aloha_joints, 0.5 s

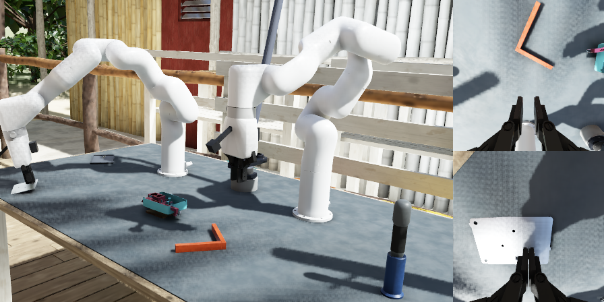R joints -4 39 -22 95 18 62 -1, 566 -529 40, -18 11 -98, -53 -85 0, 1. L joints 38 -31 -25 150 -15 60 16, 369 271 190, 0 0 -100, -14 -99 0, 17. Camera 1287 1016 518, -74 -64 -22, -66 75 4
[0.661, -0.548, -0.442, 2.613, -0.256, 1.048, 0.271, 0.19, -0.075, 0.680, -0.382, 1.663, 0.308, 1.079, -0.025, 0.01]

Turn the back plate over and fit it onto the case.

[0.673, -0.528, -0.452, 2.601, -0.186, 1.035, 0.313, 0.31, -0.080, 0.647, -0.383, 1.658, 0.302, 1.117, -0.036, 0.00]
